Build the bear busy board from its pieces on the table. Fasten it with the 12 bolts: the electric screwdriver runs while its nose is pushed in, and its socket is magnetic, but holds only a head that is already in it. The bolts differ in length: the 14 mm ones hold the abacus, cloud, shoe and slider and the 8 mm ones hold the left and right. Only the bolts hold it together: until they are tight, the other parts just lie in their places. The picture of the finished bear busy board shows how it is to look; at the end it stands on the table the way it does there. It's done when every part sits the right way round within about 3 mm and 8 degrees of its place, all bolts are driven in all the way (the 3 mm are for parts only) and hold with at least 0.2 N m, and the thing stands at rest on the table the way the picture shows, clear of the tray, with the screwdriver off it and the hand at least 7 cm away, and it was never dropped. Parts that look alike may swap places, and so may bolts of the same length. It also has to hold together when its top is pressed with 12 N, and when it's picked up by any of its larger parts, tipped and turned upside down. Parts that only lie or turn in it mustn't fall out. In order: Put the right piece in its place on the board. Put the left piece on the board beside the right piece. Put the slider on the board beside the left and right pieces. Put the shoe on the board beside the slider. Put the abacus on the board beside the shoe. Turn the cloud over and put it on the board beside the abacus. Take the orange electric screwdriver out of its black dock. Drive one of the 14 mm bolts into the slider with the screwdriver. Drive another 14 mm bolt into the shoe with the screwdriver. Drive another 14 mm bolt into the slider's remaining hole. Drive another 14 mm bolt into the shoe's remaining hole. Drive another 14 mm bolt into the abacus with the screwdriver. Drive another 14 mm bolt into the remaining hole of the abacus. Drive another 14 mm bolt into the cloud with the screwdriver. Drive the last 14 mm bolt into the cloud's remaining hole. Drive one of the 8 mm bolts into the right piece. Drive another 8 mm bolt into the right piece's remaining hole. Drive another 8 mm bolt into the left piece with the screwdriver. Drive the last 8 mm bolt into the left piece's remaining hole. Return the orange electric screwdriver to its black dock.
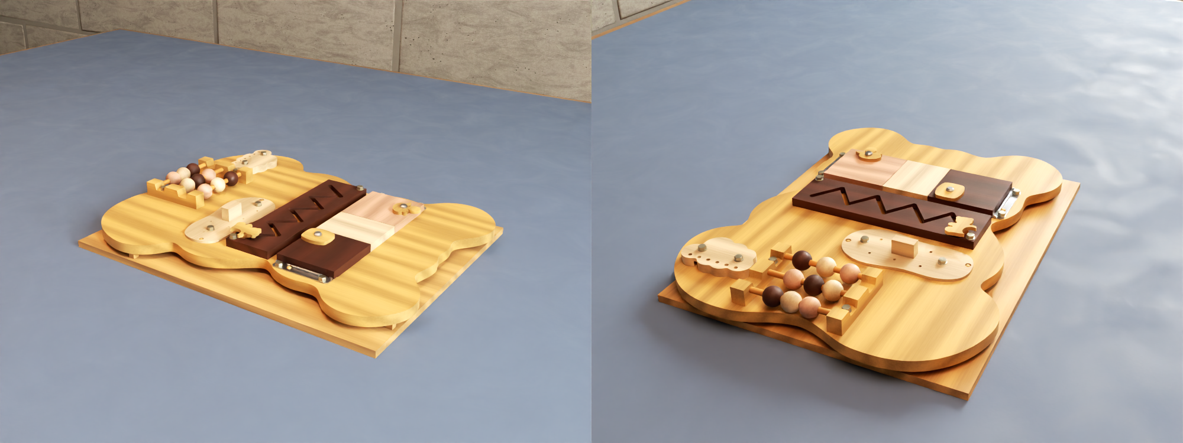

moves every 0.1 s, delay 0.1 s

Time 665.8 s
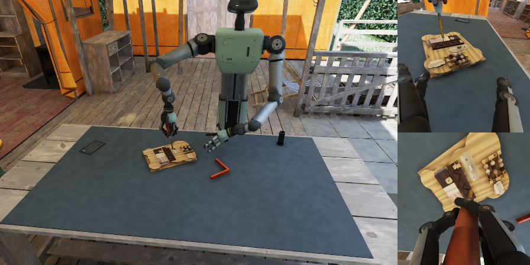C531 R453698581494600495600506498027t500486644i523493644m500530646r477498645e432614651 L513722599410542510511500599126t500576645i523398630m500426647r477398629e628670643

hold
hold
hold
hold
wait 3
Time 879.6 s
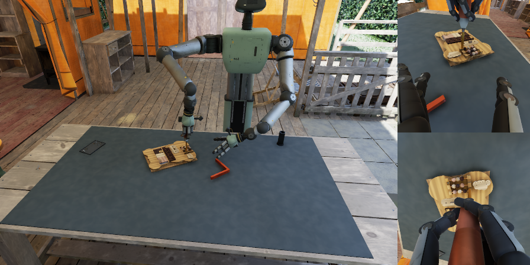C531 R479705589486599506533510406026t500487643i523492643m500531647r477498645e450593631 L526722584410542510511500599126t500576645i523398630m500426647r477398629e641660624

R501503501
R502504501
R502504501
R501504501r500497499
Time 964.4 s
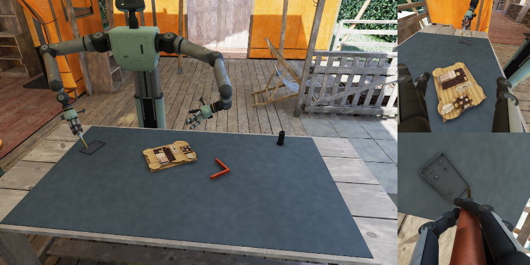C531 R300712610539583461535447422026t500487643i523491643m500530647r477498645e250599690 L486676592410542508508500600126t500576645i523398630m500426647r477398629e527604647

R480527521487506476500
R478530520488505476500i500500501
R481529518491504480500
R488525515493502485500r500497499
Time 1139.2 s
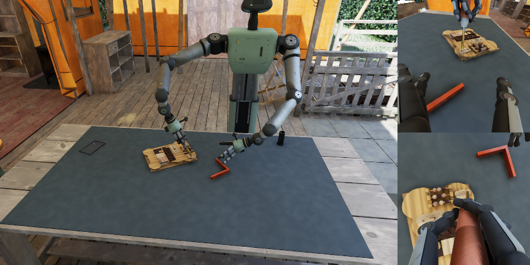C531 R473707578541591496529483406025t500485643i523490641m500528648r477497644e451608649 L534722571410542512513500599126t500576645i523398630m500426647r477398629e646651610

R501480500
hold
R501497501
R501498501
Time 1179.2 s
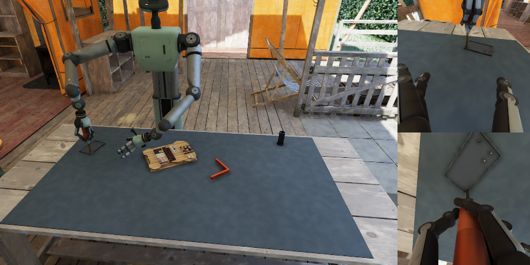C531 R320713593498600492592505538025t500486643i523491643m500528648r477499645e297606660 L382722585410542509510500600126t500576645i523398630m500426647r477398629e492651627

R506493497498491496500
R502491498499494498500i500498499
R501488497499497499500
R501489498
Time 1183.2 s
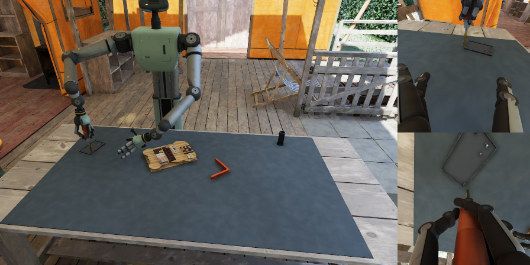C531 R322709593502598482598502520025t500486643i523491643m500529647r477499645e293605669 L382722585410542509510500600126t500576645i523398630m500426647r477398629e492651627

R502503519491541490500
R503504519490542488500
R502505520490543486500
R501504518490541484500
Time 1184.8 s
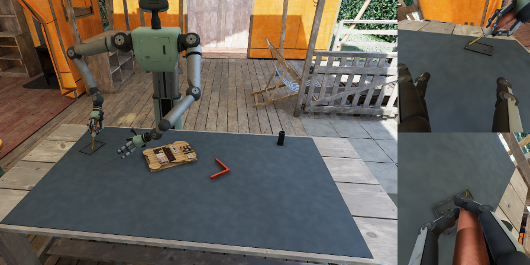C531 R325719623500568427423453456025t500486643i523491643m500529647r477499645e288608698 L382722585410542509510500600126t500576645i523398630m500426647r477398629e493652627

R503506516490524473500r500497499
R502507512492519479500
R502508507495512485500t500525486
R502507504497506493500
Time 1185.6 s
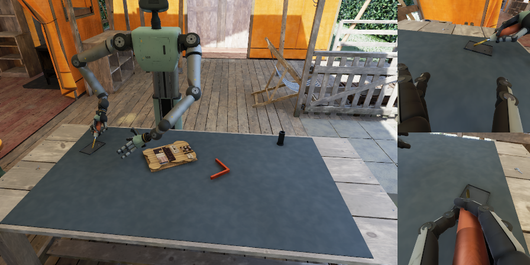C531 R325725629498557418401487493025t500486643i523491643m500529647r477499645e291619698 L382722585410542509510500600126t500576645i523398630m500426647r477398629e492652627

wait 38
R501499500
R501500498
R501501494
R501502491
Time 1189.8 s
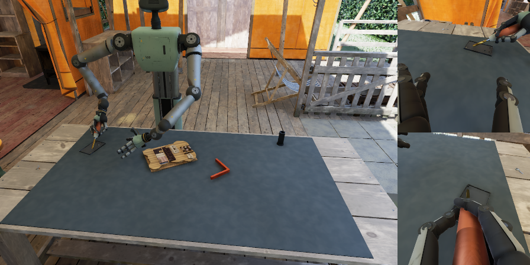C531 R325725628498557418401487493025t500486643i523491643m500529647r477499645e292620698 L382722585410542509510500600126t500576645i523398630m500426647r477398629e492652627

R500502490
R500503493
R500504496
R501504498
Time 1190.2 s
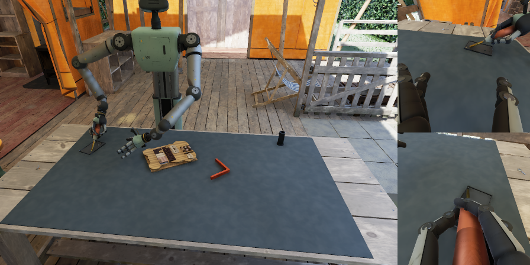C531 R325728624498557418401487493025t500486643i523491643m500529647r477499645e292622697 L382722585410542509510500600126t500576645i523398630m500426647r477398629e492652627

R502503498
R502501497
R502500497
R502500497
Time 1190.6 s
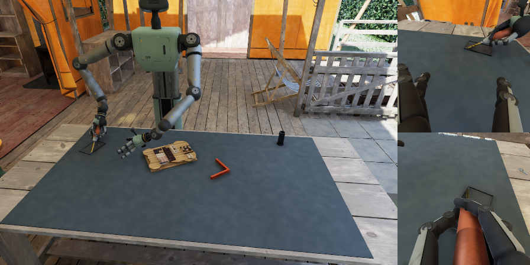C531 R325729622498556417401487494025t500486643i523491643m500529647r477499645e293623696 L382722585410542509510500600126t500576645i523398630m500426647r477398629e492652627

R501500497
R501500498
R501500499
hold
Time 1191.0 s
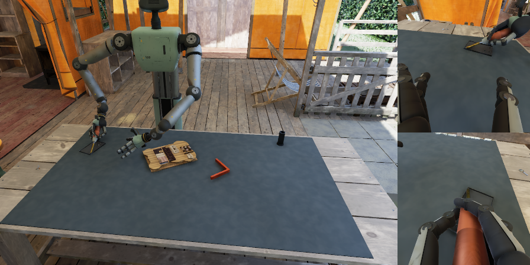C531 R325729621498556417401487494025t500487643i523491643m500529647r477499645e293624695 L382722585410542509510500600126t500576645i523398630m500426647r477398629e492652627

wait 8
R502499500
R501499500501499502500
R501500500501495508500
R501501501502492513500
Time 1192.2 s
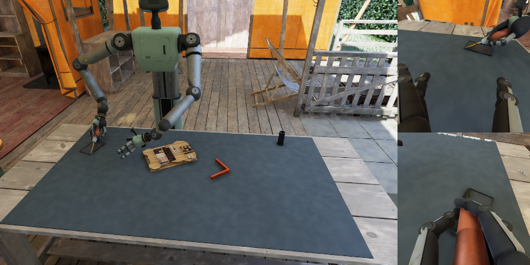C531 R325729621497556417402481491025t500487643i523491643m500529647r477499645e293624695 L382722585410542509510500600126t500576645i523398630m500426647r477398629e492652627

R501500501502491516500m500469489
R501500501502491516500
R500500501502491516500
R500500501502491516500
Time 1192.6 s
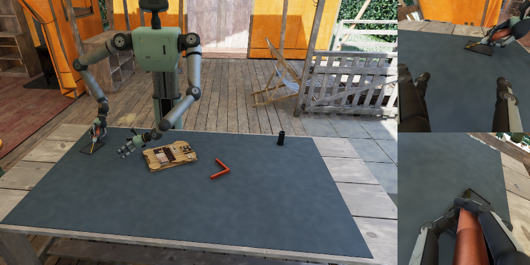C531 R325730621494556418412459478025t500487643i523491643m500529647r477499645e294625695 L382722585410542509510500600126t500576645i523398630m500426647r477398629e492652627

R501500501502491516500
R501500501502491516500
R500500500502490516500
R500500500502490516500
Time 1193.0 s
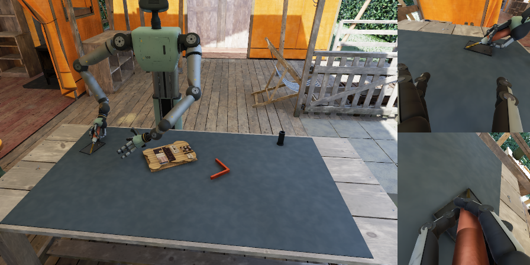C531 R324730621491556418429439466025t500487643i523491643m500529647r477499645e294626694 L382722585410542509510500600126t500576645i523398630m500426647r477398629e492652627

R501500501501491515500
R501500501501491515500
R500500500502491516500
R500500500502490516500
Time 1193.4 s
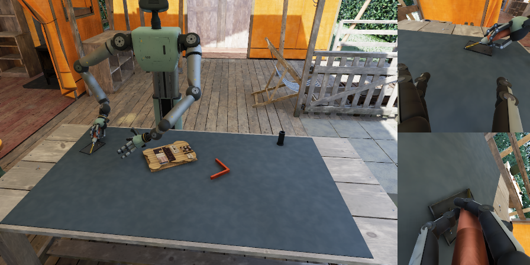C531 R324731621489555417451425457025t500487643i523491643m500529647r477499645e295628694 L382722585410542509510500600126t500576645i523398630m500426647r477398629e492652627

R500500501502490516500
R501500501502493512500
R502500500501500499500
R502499500500506488500
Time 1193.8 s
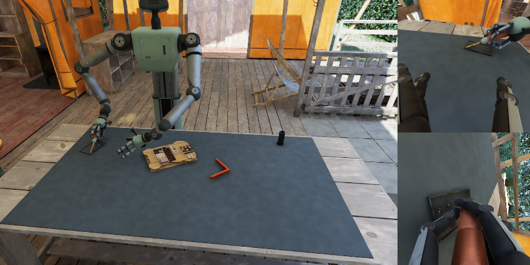C531 R323731621488554417465419453025t500487643i523491643m500529647r477499645e296629694 L382722585410542509510500600126t500576645i523398630m500426647r477398629e492652627

R502499500500508484500
R502499500500508483500
R503498500500509483500
R503498499501509483500
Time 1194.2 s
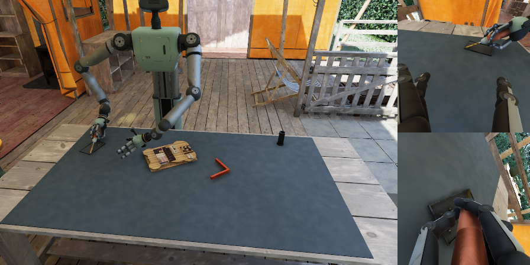C531 R324731621490555417440430461025t500487643i523491643m500529647r477499645e295627695 L382722585410542509510500600126t500576645i523398630m500426647r477398629e492651627

R502498499500508484500
R502498499500508484500
R502499499500508483500
R502498499500509483500
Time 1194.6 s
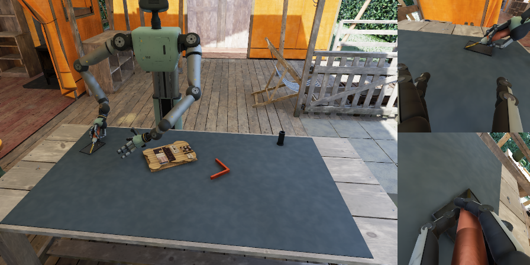C531 R324730621493556417420447471025t500487643i523491643m500529647r477499645e294626696 L382722585410542509510500600126t500576645i523398630m500426647r477398629e492651627

R502498500500509484500
R501499500500508484500
R501499499500508484500
R501498499501508484500
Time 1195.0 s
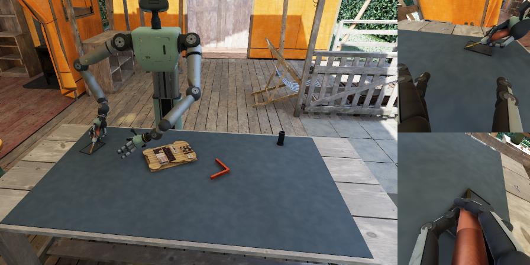C531 R325730620496556417407468484025t500487643i523491643m500529647r477499645e294625697 L382722585410542509510500600126t500576645i523398630m500426647r477398629e492651627

R501498500501509483500
R501499500500508486500
R501499500501504492500
R501499500
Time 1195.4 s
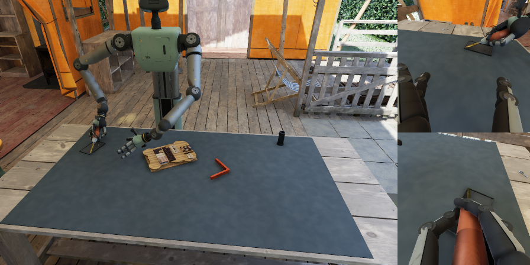C531 R325729620498556417401487494025t500487643i523491643m500529647r477499645e294625697 L382722585410542509510500600126t500576645i523398630m500426647r477398629e492651627

hold
hold
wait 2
Re511513555
hold
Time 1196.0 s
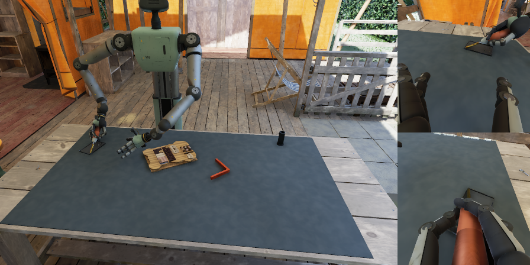C531 R326730620498556417401488494025t500488642i523491643m500530647r477499645e294625700 L382722585410542509510500600126t500576645i523398630m500426647r477398629e492651627

Rm500467489r500495498
hold
hold
hold
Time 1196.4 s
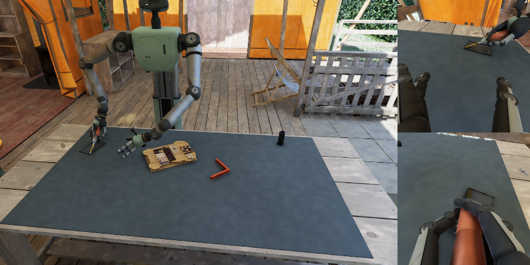C531 R325730620498556417401487494025t500488643i523491643m500530647r477499645e297628712 L382722586410542509510500600126t500576645i523398630m500426647r477398629e492651627

R500499499
hold
hold
R501498500
R501495501
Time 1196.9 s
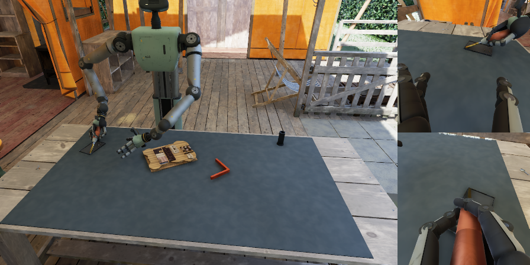C531 R325730620498556417401487494025t500488643i523491643m500530647r477499645e296627712 L382722585410542509510500600126t500576645i523398630m500426647r477398629e492651627

R500492504
R500488506501499501500
R501484507502498502500
R500482504504494508500
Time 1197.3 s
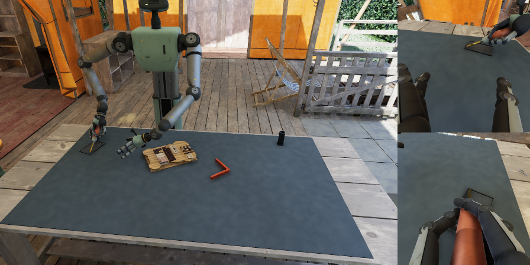C531 R325726622499557418401487492025t500488643i523491643m500530647r477499645e294622711 L382722585410542509510500600126t500576645i523398630m500426647r477398629e492651627

R499481497507489515500
R497481490511483522500
R496482485515477528500
R496483483516473530500
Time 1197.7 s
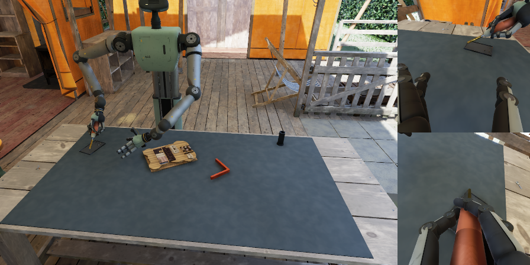C531 R324719619498568426412464470025t500487643i523491643m500530647r477499645e289610706 L382722585410542509510500600126t500576645i523398630m500426647r477398629e492651627

R497483484516472528500
R497484485516472524500
R496483484516470523500
R497483483517468522500
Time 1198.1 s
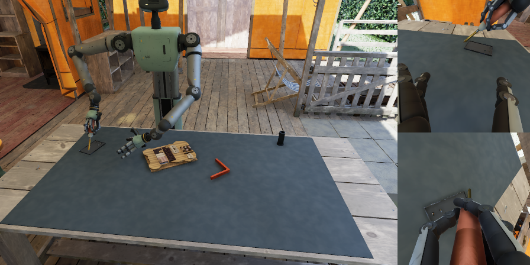C531 R322713612495582443453448428025t500487643i523491643m500530647r477499645e287604700 L382722585410542509510500600126t500576645i523398630m500426647r477398629e492651627

R497483483518466521500
R496483482518465518500
R495483483518465516500
R496484483518465513500
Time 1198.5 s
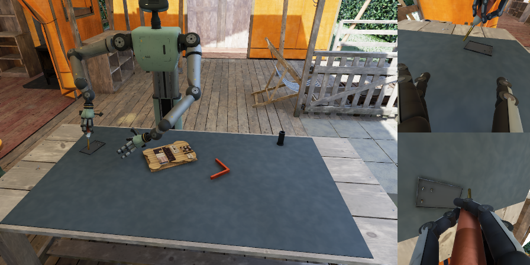C531 R319706605493593464512465407025t500488643i523491643m500530647r477499645e290613691 L382722585410542509510500600126t500576645i523398630m500426647r477398629e492651627

R498485484518465511500
R500486485515469509500e514513458
R501488488513474506500
R501490490512477504500e510497465
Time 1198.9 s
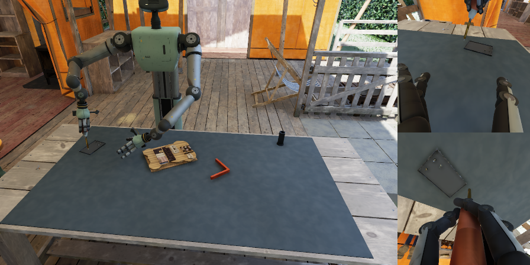C531 R317701598491598483560492420025t500488643i523491643m500530647r477499645e295619674 L382722585410542509510500600126t500576645i523398630m500426647r477398629e492651627

R501491491510480503500e507485467
R500492492508484502500e504480472
R500494495506489501500e504485480
R501496499503495501500
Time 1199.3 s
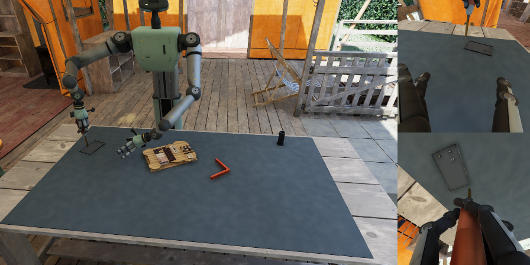C531 R317698594491599495580504440025t500488643i523491643m500530647r477499645e297612663 L382722585410542509510500600126t500576645i523398630m500426647r477398629e493651627

hold
R501498502499500500500
hold
Rr500495497
